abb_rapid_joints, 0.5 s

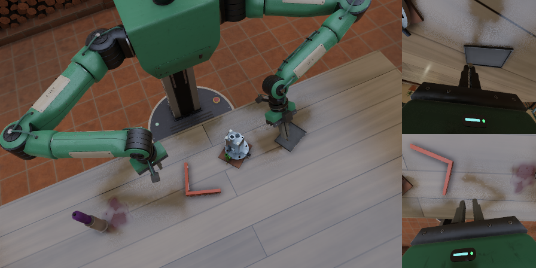R joints 88 57 -86 122 -90 93 -127, 484 -248 146, 0 0 -100, 21 -98 0, 18. L joints 97 57 -119 131 43 -68 -78, 525 252 60, 53 4 -85, -21 97 -9, 4. Torso joints 547. Camera 897 -158 1062, -45 10 -88, 39 92 -9
T_ROB_R: MoveAbsJ [87.6,56.9,-85.6,121.9,-89.8,92.8,-127.3], vmax, fine, tool0;
T_ROB_R: g_MoveTo 17.7;
T_ROB_L: MoveAbsJ [97.2,56.6,-118.8,130.8,43.2,-68.0,-78.4], vmax, fine, tool0;
T_ROB_L: g_MoveTo 3.6;
Set_torso [546.5];

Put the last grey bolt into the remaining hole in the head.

T_ROB_R: MoveAbsJ [87.7,56.9,-85.6,121.8,-89.8,92.9,-127.4], vmax, fine, tool0;
T_ROB_L: MoveAbsJ [104.0,56.6,-109.3,119.9,95.3,-63.9,-90.7], vmax, fine, tool0;
T_ROB_L: g_MoveTo 0.3;
